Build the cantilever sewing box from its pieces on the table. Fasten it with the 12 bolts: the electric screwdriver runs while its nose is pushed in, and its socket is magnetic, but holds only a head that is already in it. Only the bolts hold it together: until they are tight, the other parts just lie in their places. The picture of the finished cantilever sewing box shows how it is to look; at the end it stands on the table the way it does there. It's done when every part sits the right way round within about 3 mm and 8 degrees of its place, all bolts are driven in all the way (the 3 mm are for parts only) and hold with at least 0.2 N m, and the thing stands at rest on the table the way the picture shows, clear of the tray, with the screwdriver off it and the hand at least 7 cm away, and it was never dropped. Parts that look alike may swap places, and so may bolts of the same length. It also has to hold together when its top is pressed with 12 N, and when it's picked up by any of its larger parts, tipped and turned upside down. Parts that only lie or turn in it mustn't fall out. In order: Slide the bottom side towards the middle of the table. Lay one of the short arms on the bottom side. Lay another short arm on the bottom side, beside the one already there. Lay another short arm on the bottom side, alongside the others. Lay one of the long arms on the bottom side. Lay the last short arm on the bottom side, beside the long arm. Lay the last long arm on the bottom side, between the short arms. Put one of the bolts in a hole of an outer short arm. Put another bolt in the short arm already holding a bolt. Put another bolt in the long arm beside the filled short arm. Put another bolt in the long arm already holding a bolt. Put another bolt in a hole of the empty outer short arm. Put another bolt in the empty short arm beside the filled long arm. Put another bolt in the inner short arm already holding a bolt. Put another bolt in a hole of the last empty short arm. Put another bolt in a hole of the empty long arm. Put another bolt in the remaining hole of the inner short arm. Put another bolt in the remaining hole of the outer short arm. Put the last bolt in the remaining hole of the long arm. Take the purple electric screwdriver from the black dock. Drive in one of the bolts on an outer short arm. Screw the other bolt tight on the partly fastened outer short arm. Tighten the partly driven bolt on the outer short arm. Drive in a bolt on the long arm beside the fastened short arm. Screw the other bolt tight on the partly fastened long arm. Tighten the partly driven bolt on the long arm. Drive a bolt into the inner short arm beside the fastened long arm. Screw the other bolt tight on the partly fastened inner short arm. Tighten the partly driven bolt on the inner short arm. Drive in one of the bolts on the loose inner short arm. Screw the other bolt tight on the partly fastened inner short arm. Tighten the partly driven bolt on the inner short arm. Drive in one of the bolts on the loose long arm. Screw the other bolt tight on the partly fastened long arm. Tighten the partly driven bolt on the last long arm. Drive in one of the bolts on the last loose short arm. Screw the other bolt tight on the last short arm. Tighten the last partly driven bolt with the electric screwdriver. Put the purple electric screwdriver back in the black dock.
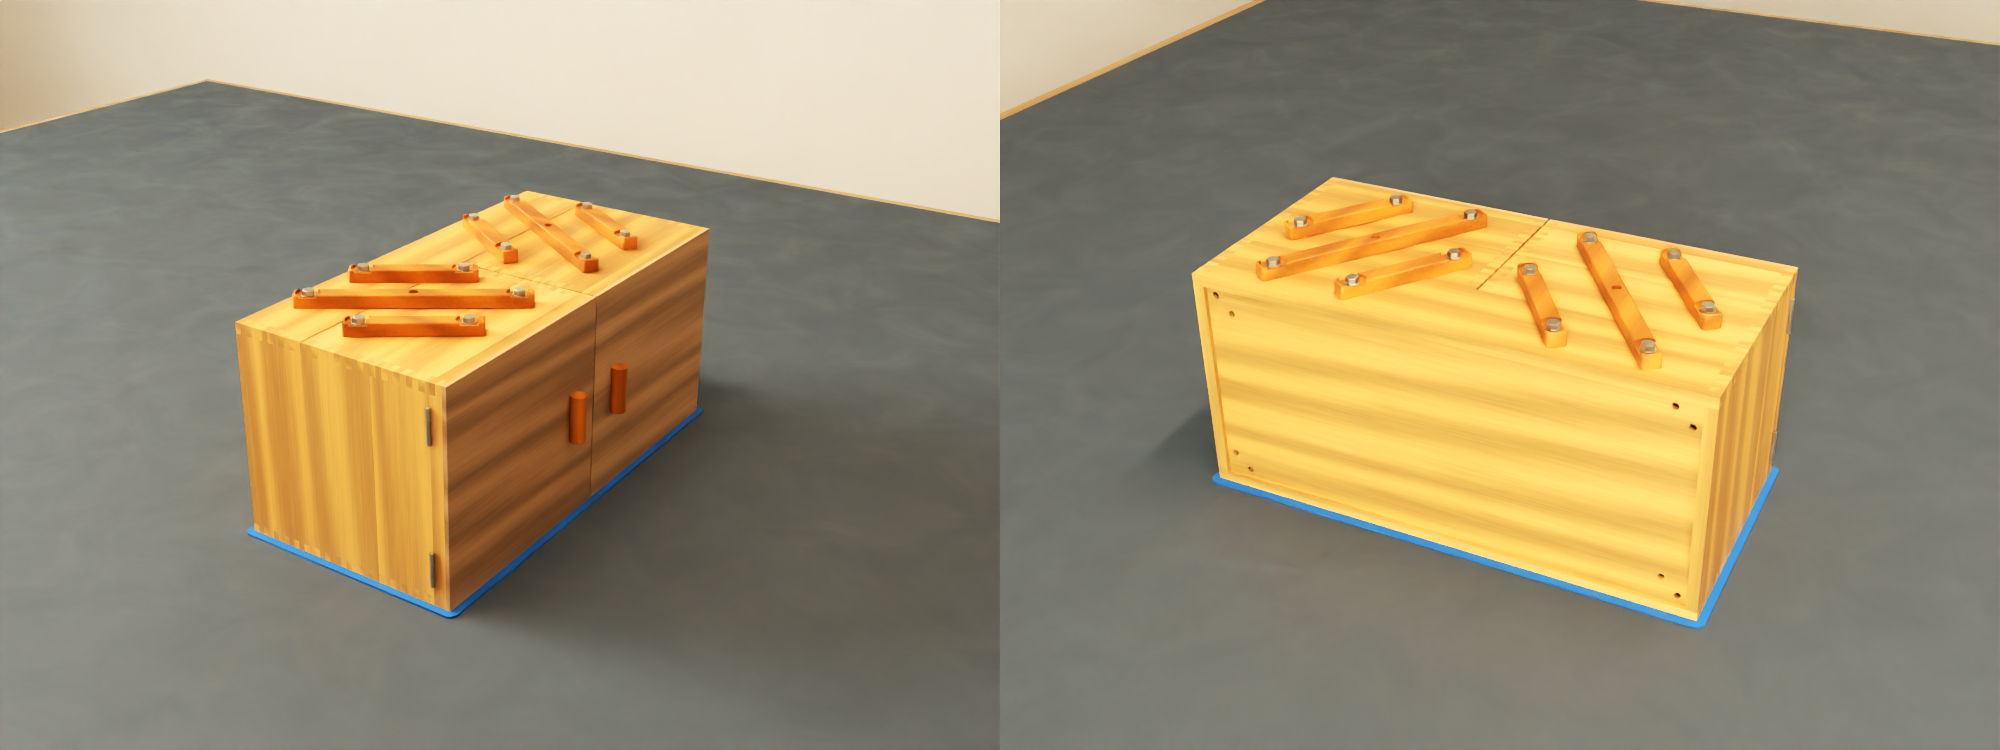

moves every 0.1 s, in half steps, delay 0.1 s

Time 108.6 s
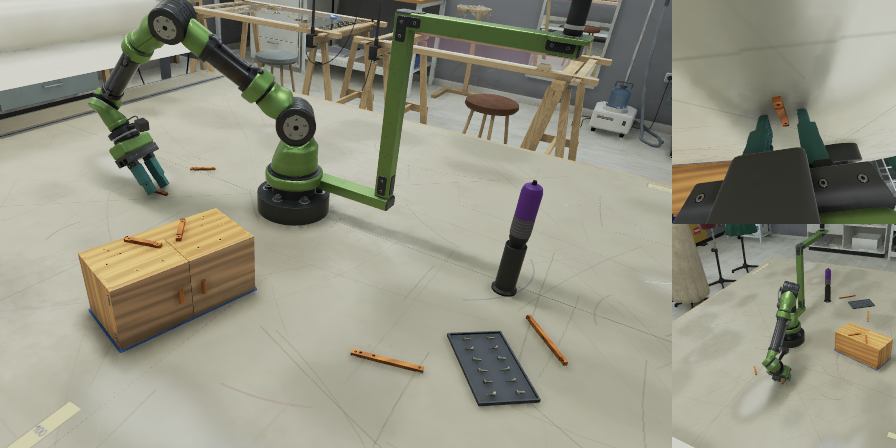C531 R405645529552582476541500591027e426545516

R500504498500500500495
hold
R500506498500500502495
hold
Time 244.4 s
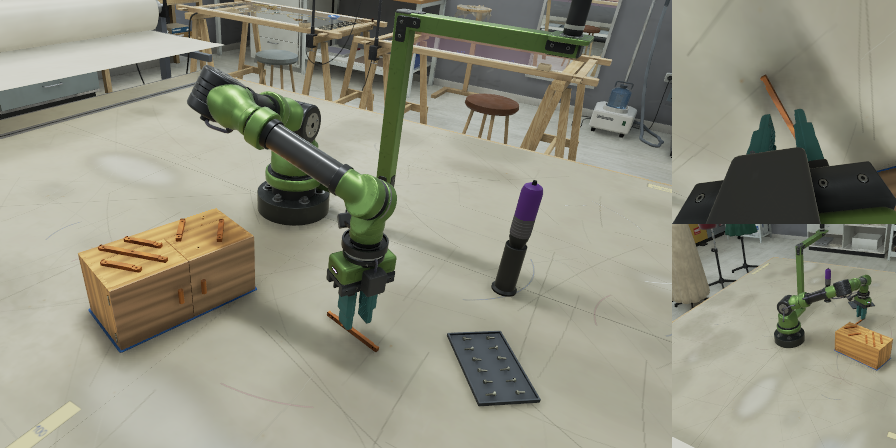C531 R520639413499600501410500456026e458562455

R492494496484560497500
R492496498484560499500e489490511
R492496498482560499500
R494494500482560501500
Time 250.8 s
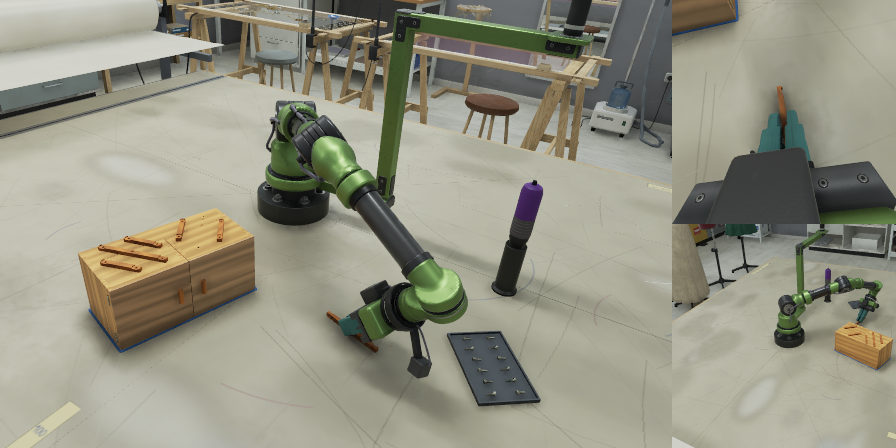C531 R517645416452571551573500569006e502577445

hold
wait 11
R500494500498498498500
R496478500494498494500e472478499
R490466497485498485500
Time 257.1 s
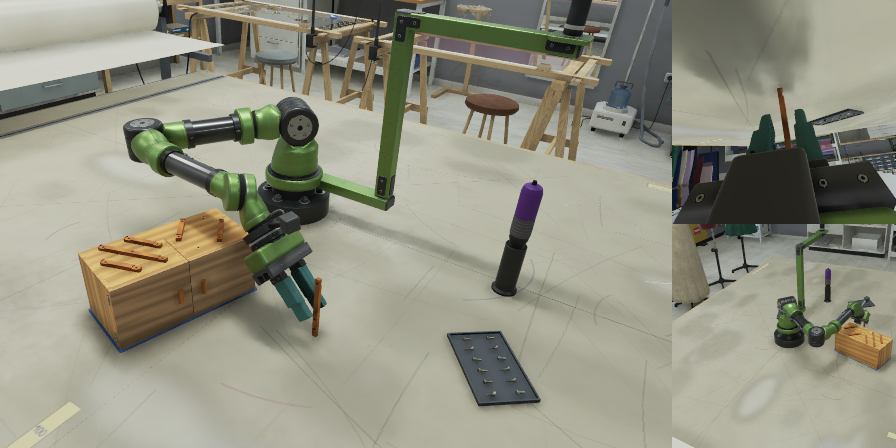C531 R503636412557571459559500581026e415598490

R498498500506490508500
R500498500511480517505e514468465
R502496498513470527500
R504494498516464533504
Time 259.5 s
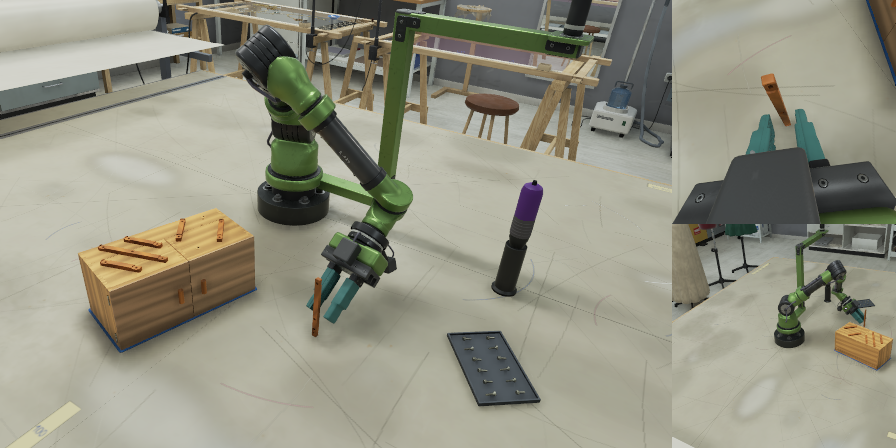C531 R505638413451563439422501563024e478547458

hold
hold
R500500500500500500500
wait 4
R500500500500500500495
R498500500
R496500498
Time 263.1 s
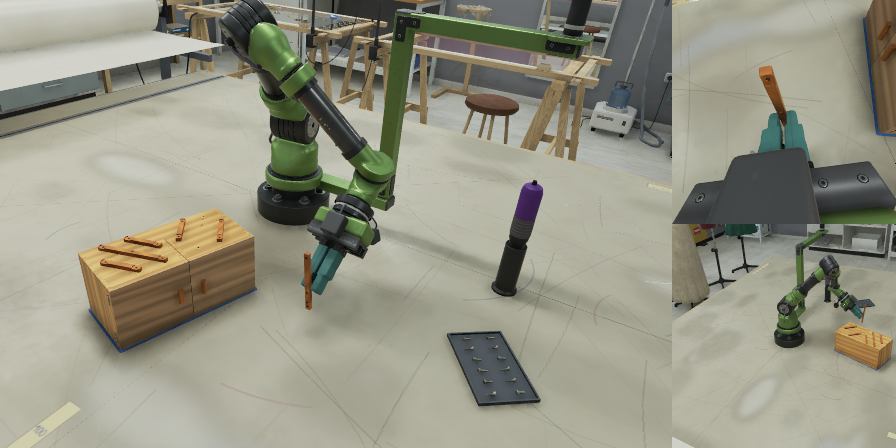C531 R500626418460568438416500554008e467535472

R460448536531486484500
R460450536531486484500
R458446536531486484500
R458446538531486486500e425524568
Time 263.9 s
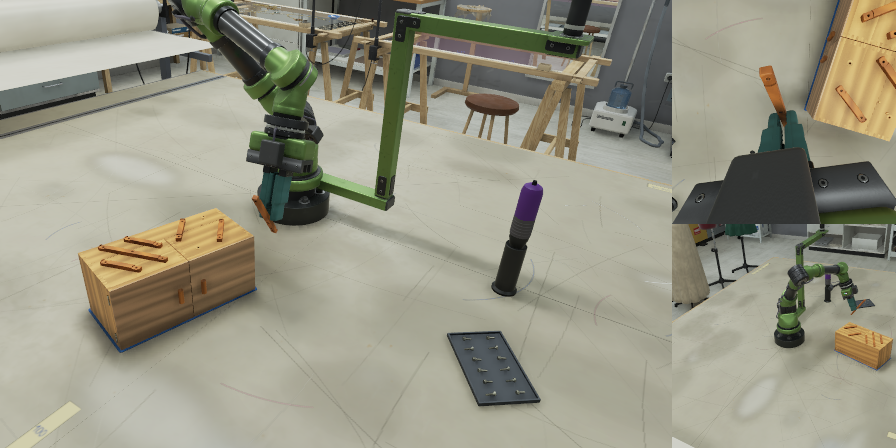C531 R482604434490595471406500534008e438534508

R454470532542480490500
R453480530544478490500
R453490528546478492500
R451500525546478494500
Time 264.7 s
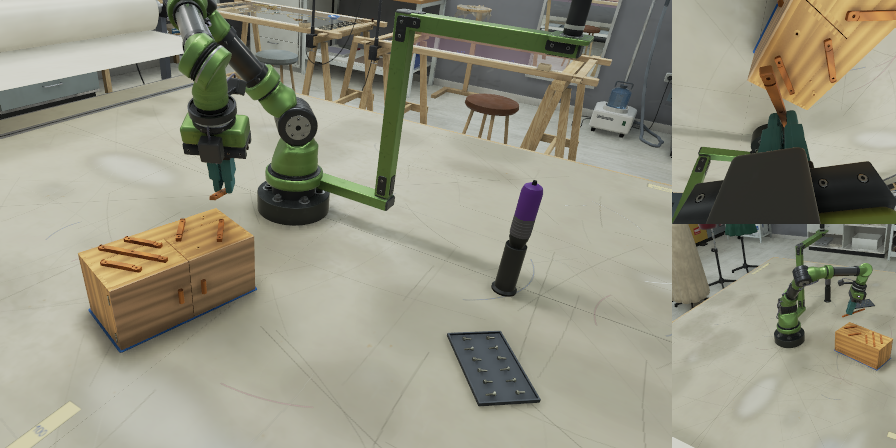C531 R461599445501595532400501503008e439535501

R460548506536478504500
R470552504526484503500
R484546501514492501500
R492532500504496502500e487520485
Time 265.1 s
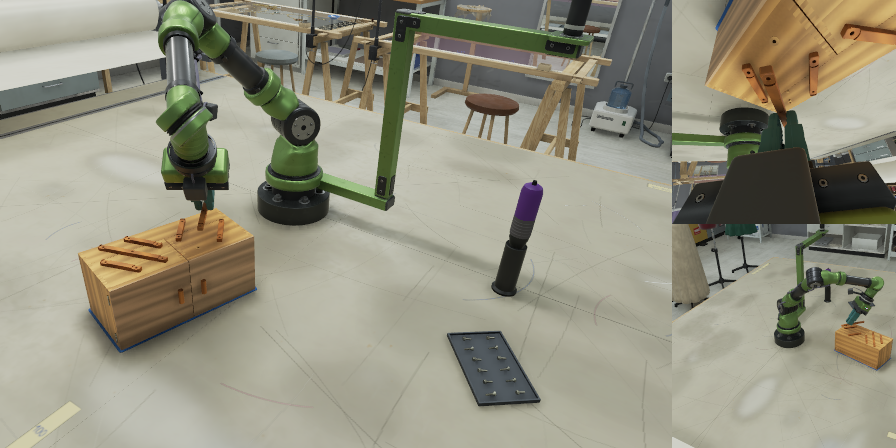C531 R453609446494583555401501488008e440539488

hold
R500504500500500500500
R500500500
hold
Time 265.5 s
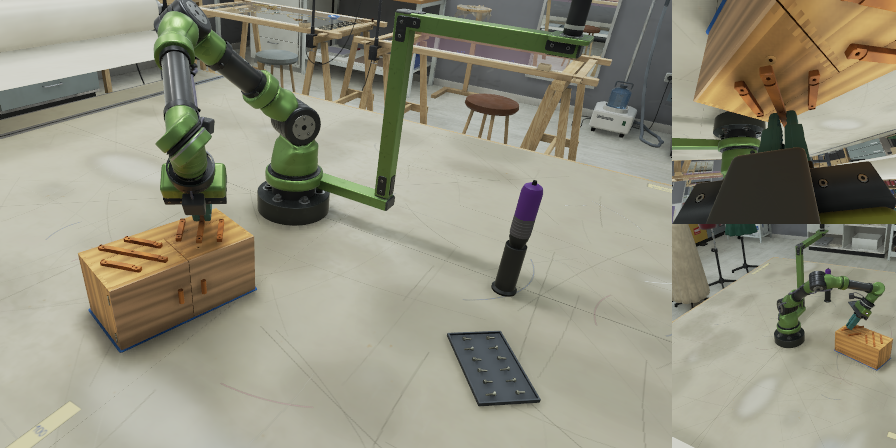C531 R452613446492582557401500486008e439542486

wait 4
R500502498
R498504494
R498506494
R498506498
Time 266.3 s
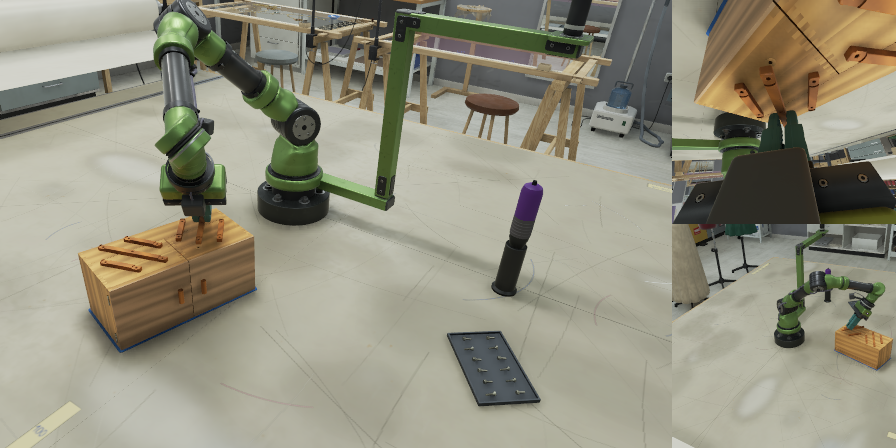C531 R451613446492582557401500486008e439542485

R498504500
R498504502500502500500
hold
hold
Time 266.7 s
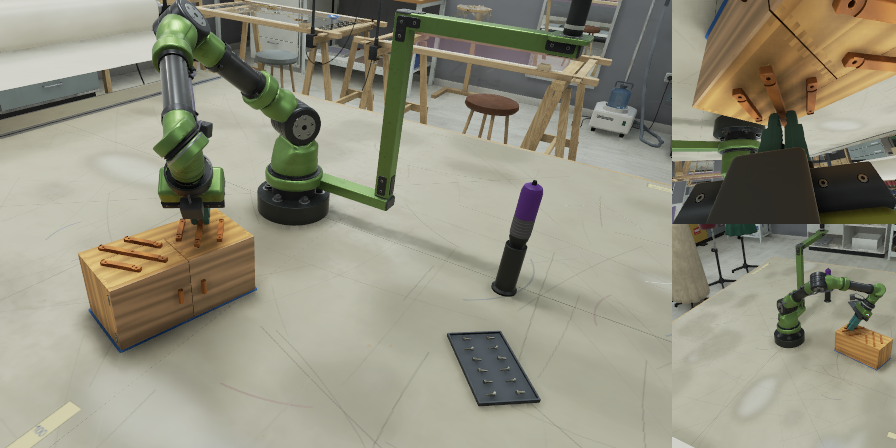C531 R451614446493582557401500487008e438543485

R500500500
hold
R500502500
R500504500
hold
R502502500
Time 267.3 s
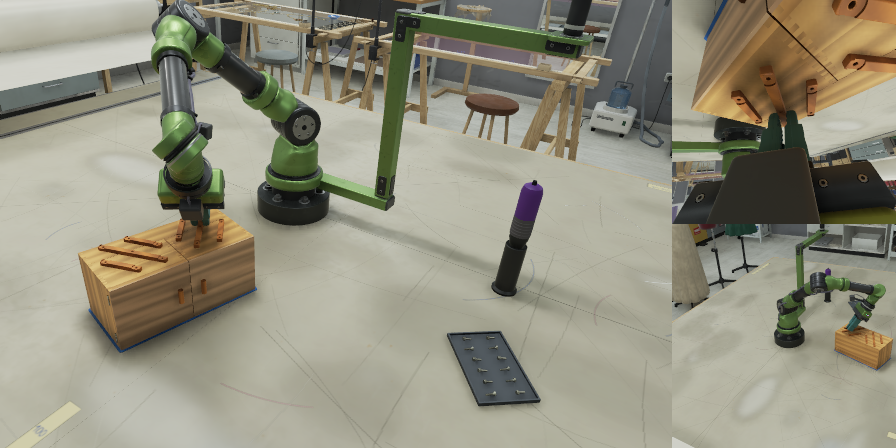C531 R451615446493582557401500487008e438543485

R502504500
hold
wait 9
R500502502
hold
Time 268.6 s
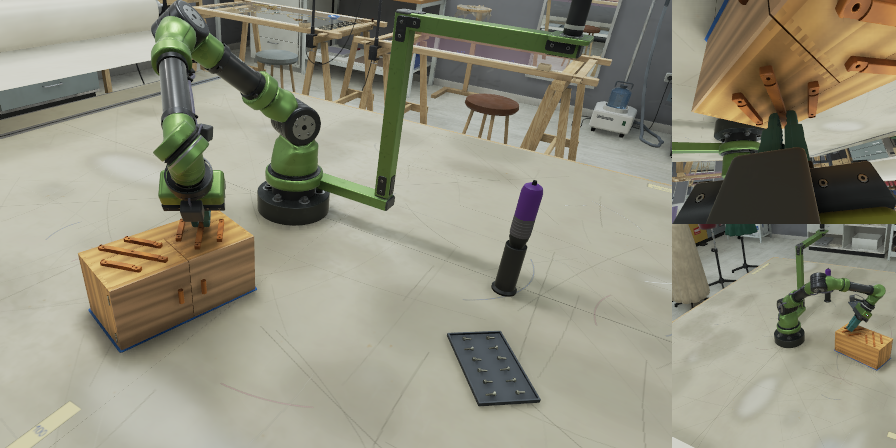C531 R451615446493582557401500487008e438544485

R498502504
R498502504
hold
R500502500
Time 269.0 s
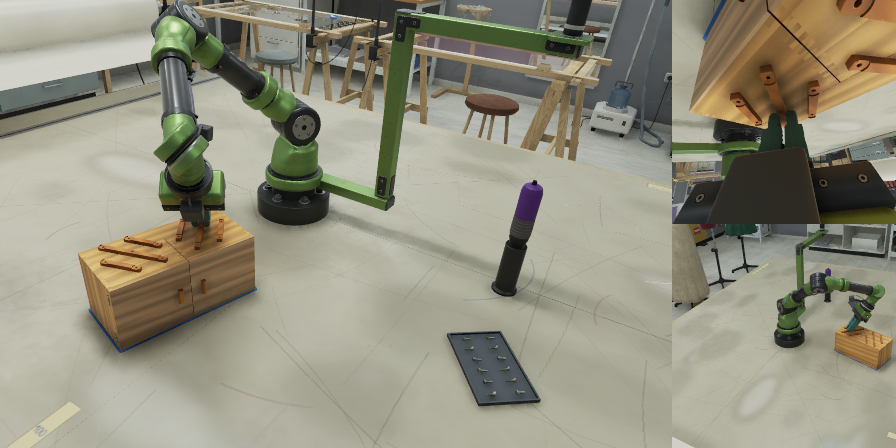C531 R451616447493582557401500487008e438544485

R500502500
R500502500
hold
R502502500
R502504500
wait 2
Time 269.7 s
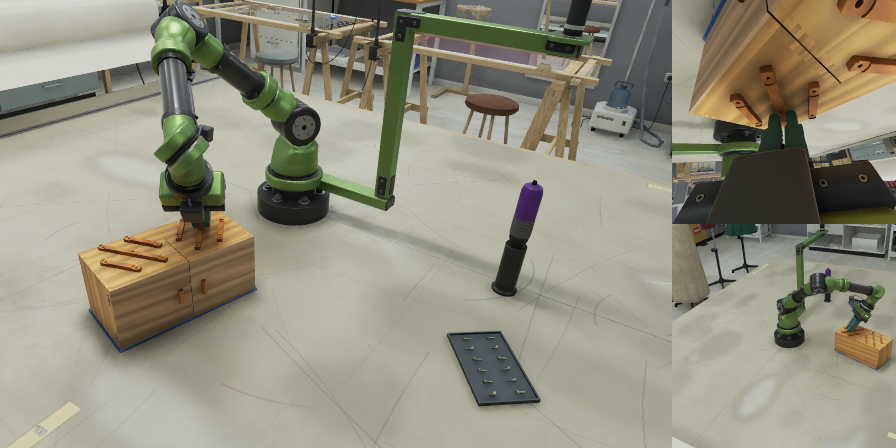C531 R451616447493582557401500487008e438544485

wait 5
R502502500
R502500500500500500511
hold
hold
R500500500
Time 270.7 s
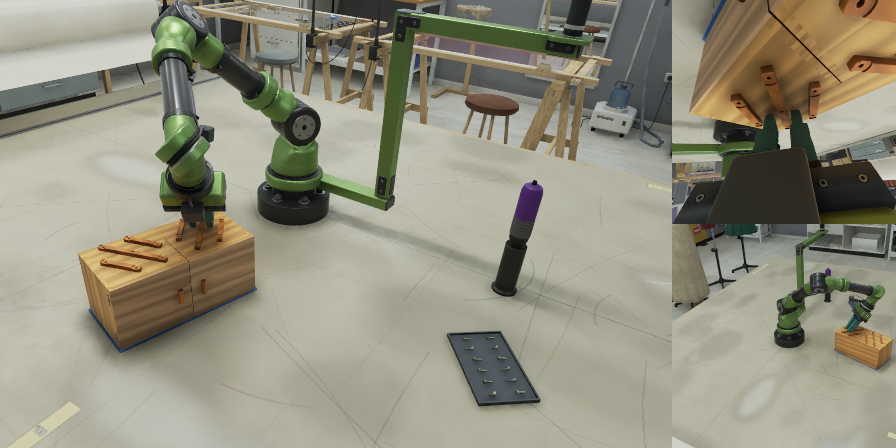C531 R451616447492582557401500487019e438544485

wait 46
R500498500500498500504
R500484500500496500500
R502468500500494500507
R512458493500480500500e524476503
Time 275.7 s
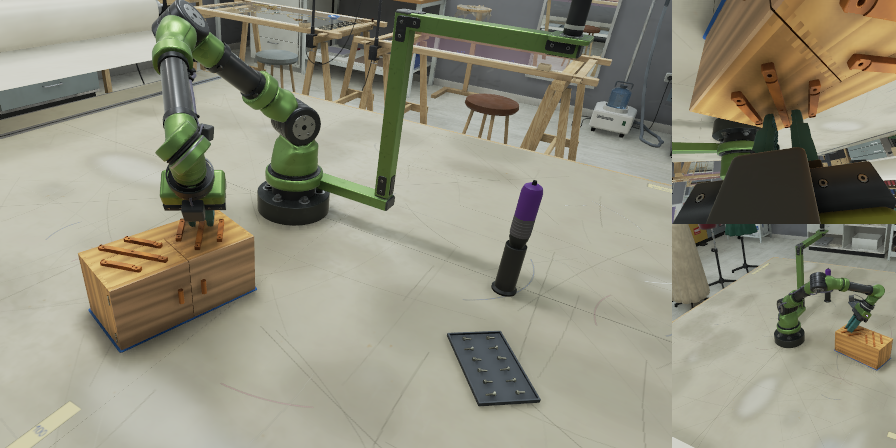C531 R451615447492582557401500486023e439543485

R523452485498464498507
R535458480498454498500
R543470482498448500507
R547478482498446500500
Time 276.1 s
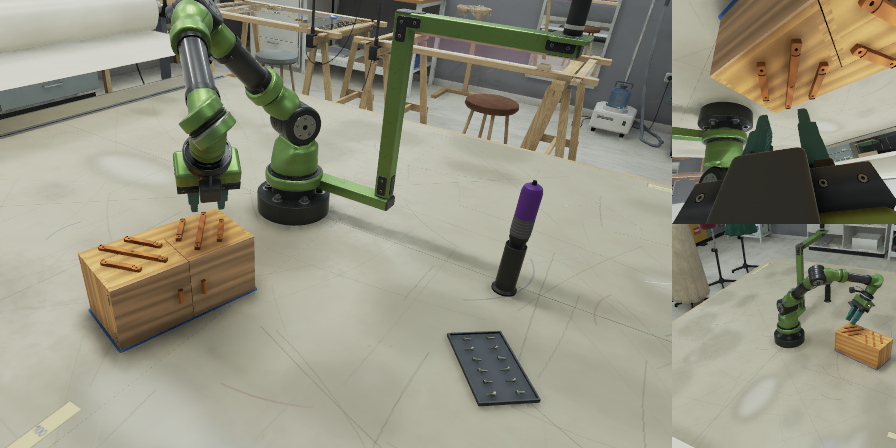C531 R456606444480583553407501464033e446537485

R547480480498446498506e532486492
R547482478498446498500
R549484477498446498507
R551486475498446498500
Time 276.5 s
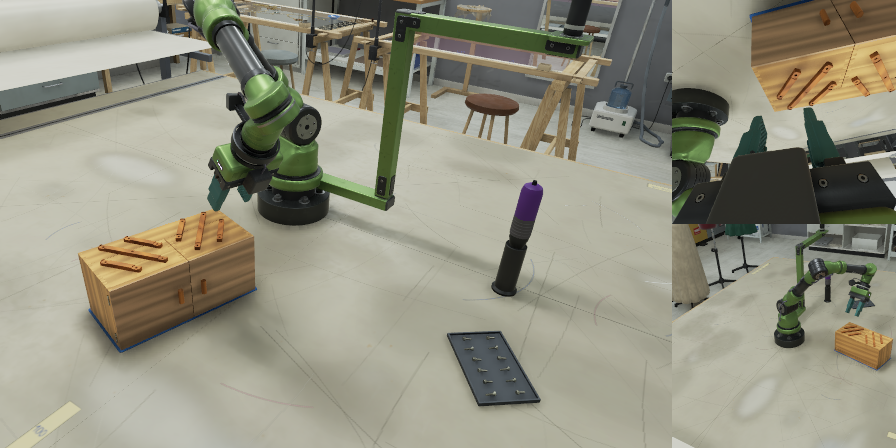C531 R466601440462584539429500430046e453533484

R551486475500446498506e524492493
R553488473500446498500
R555494473500448498507
R555498469498448498500
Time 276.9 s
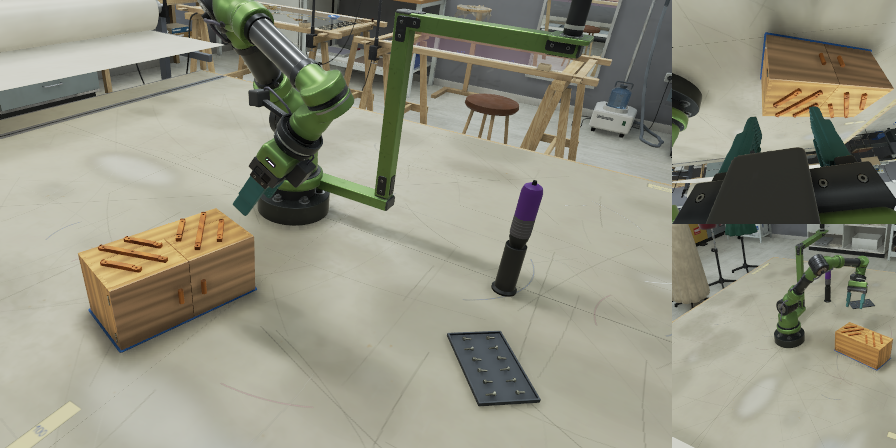C531 R477598434451584521462501407059e459531482

R556500467498448498506e515504483
R556500467500450496500
R557498469500450496505
R559498471500448498500
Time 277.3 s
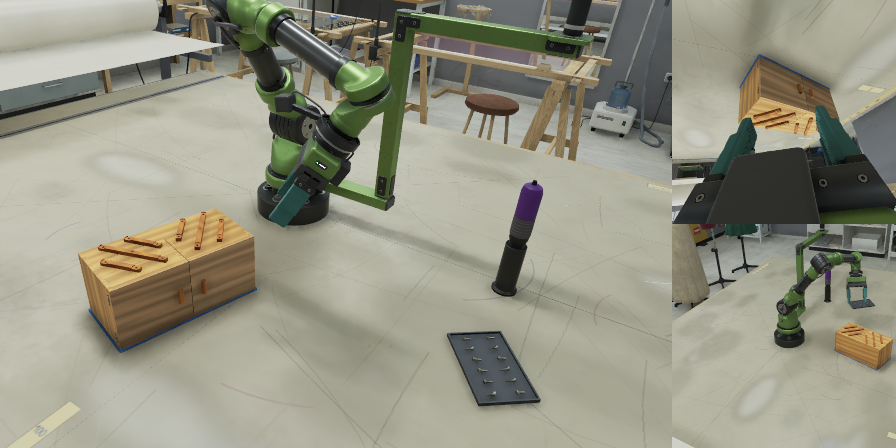C531 R489598428448585501499500400072e463531479

R559500471500448498505e511508483
R561504471500450498500
R565508471500452498503
R569512470502452498500
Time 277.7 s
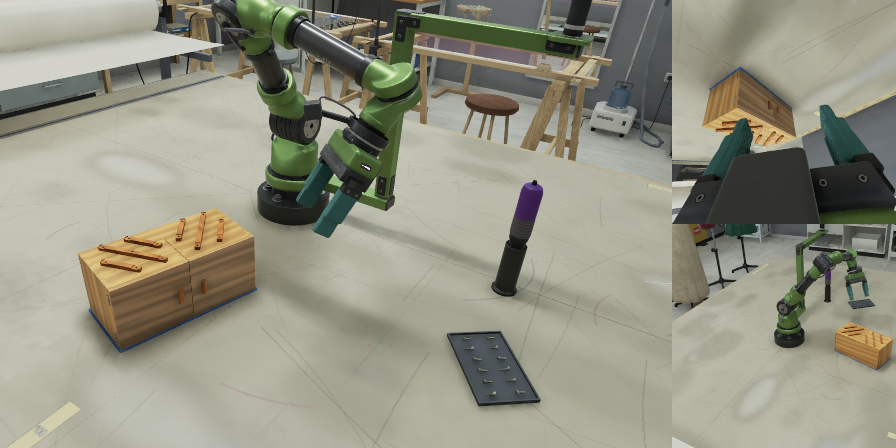C531 R501598421452586481537500407082e466533476

R573516470502454496503e514520469
R573518470500454496500
R571518472500454498500
R571520472500456498500e518526469
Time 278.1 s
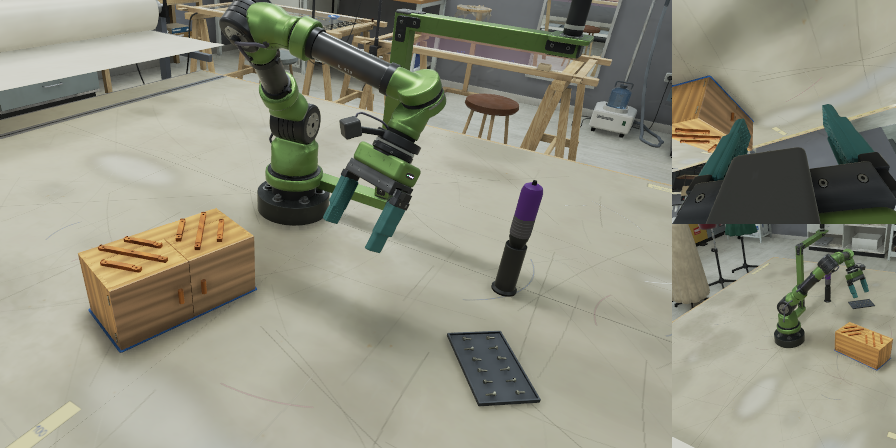C531 R517601415463587467566500425088e471536470

R575526472502456498503
R575528472502456498500
R573528474502456498500e522532467
R573530476500458498500
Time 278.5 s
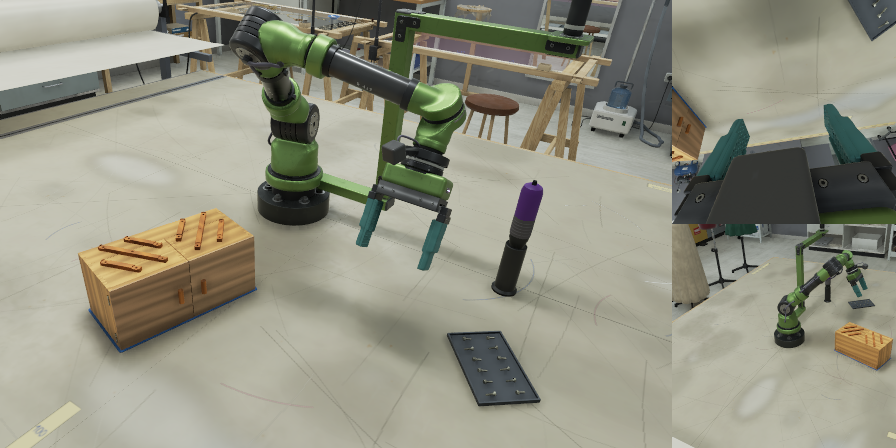C531 R532606409476588458587500451091e476542463

R575534478500458498500
R575536480502458500500e528538469
R577534480502458500503
R579534482502460498500
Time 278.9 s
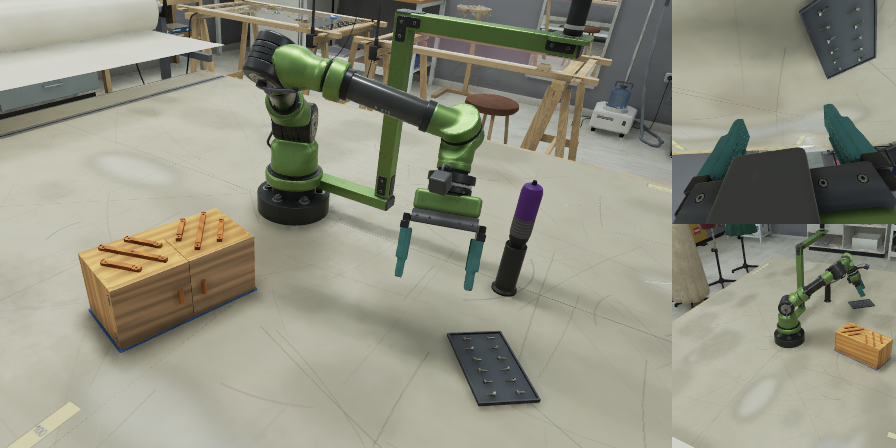C531 R548613404490588454598500480091e481549456

R579532484500460498500
R575532484500460500500e533542476
R569532484502462500500
R557526487502470498500
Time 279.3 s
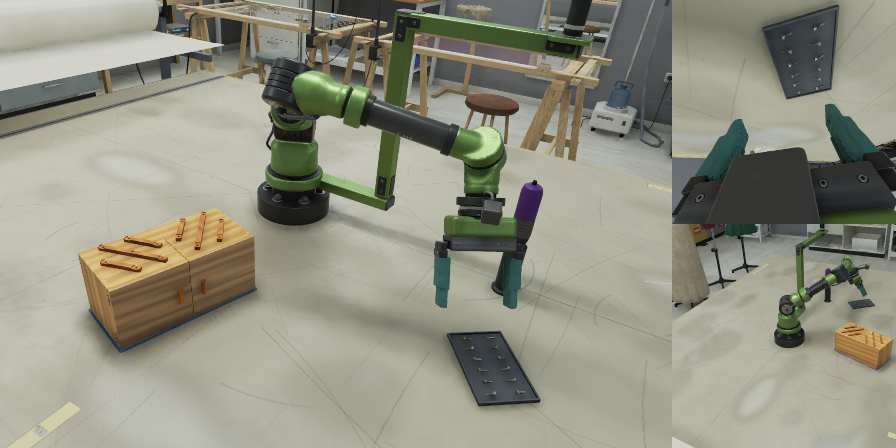C531 R565620401504589454600500510094e489557451

R542516492500478498500
R524508495500488500500
R508502498
hold
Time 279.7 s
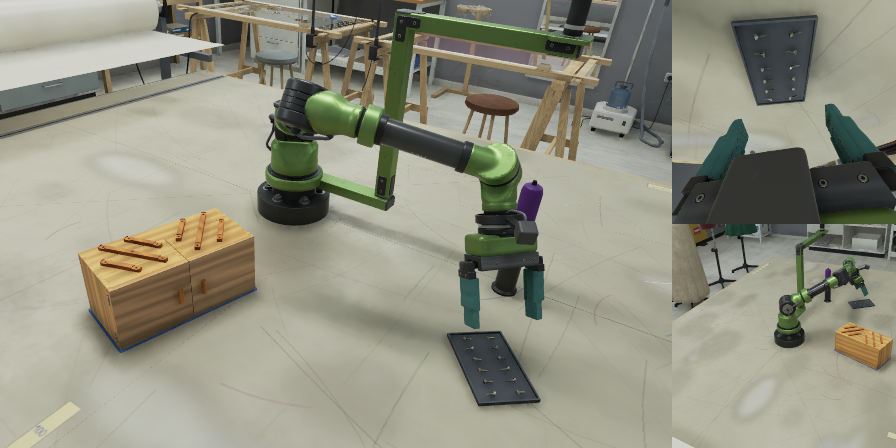C531 R574624399512589457596500527094e495563449

hold
hold
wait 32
R498494504500500500496
R493482514502500500500
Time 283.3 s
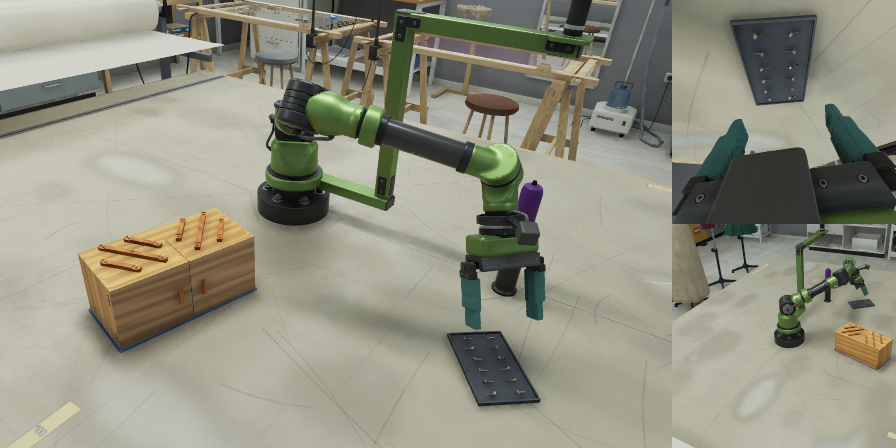C531 R574624399512589457596500527094e495563449

R481462527504500500495
R468442538506500502500e465462516
R462430544508500504495
R464424550510500503500
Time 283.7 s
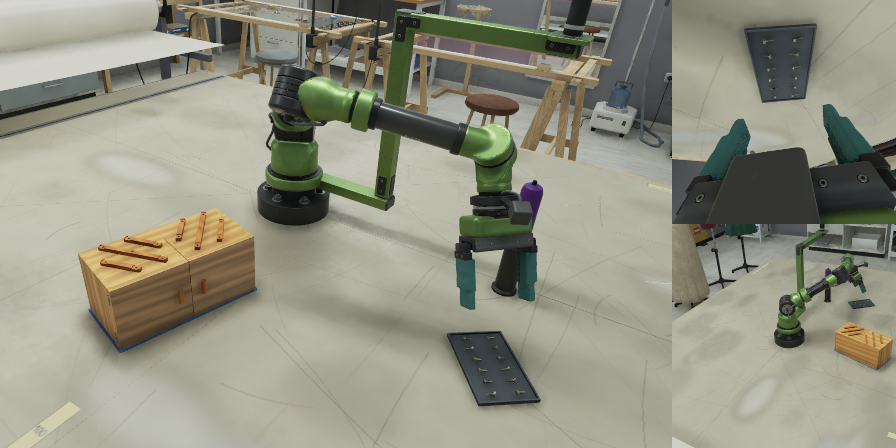C531 R571617404512590459596499527089e490557451

R469424552510500503495
R467426554510500503500e472458531
R463428554510500503495
R461424552510500503500
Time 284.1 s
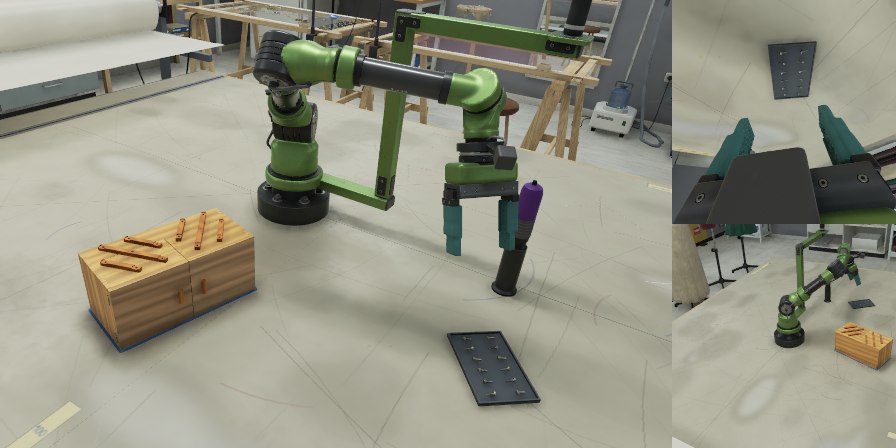C531 R563601415510593465596500527079e483547458

R459422552510500503495
R459422552510500503500e472462539
R461424552510500503495
R461424552510500503500
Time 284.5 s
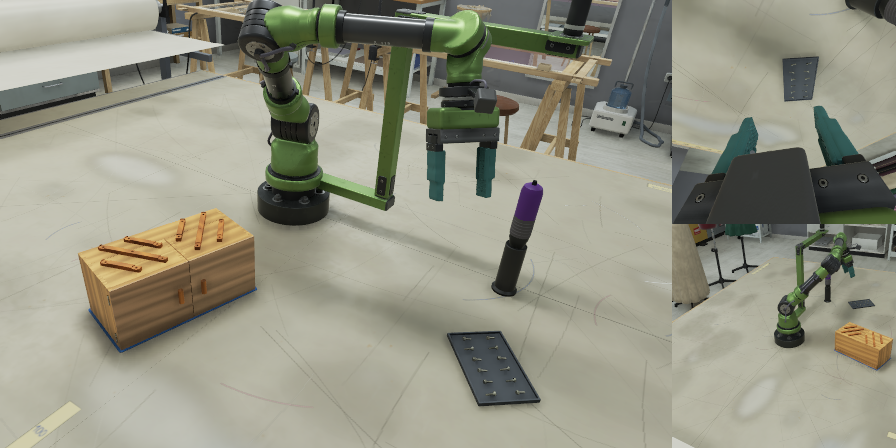C531 R555584426508595471596500527069e476538466

R464432548510500501495
R474448537508500502500
R485468523504500502495
R495484510
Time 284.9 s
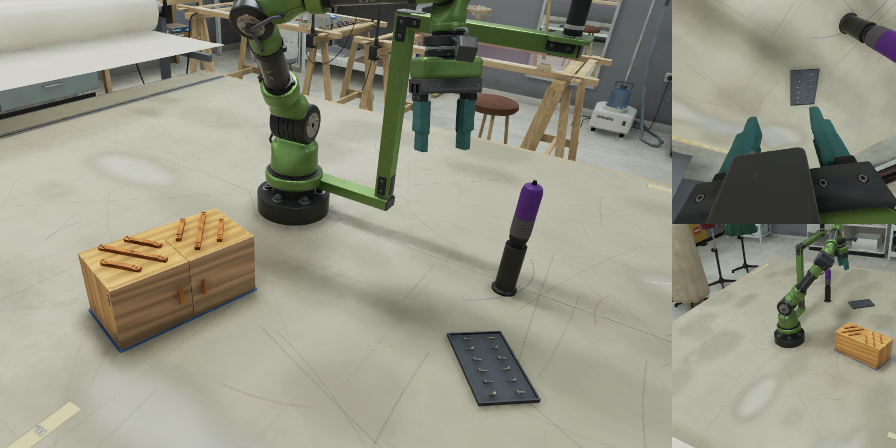C531 R548571436507597477596499527059e472531475

R498496502500500500495
hold
R500502500502500500495
R500500500e502504494
